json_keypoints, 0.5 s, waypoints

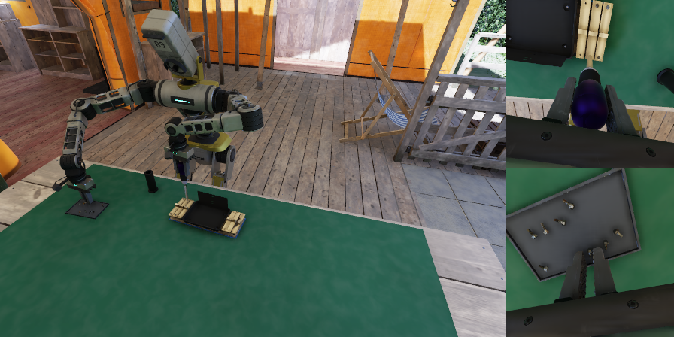R 490 -321 27, 0 0 -100, -4 -100 0, 11. L 351 105 192, 0 0 -100, -11 -99 0, 35. Base. Camera 1111 638 852, -78 -23 -59, -30 95 2
{"right": {"points": [490.0, -320.3, 147.3, 490.2, -305.3, 27.2, 489.1, -336.0, 27.3]}, "left": {"points": [351.0, 105.6, 311.7, 348.1, 78.2, 191.8, 354.2, 132.5, 191.7]}, "base": [0.0, 0.0, 0.000]}

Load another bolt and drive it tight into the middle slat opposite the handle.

{"right": {"points": [489.9, -320.2, 147.3, 490.2, -305.3, 27.3, 489.1, -336.0, 27.4]}, "left": {"points": [350.1, 105.3, 310.1, 349.1, 95.1, 190.1, 351.3, 114.9, 190.1]}, "base": [-0.2, 0.0, 0.000]}
